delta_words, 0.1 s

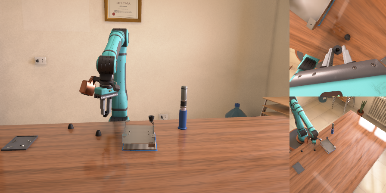R -183 309 1109, -5 100 4, -59 0 -81, 27. Base. Camera 418, 0 21 98, 100 -2 0

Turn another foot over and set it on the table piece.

R right 65 up 14 away 1 tipnear 9 tipright 12 close 27 B500500500
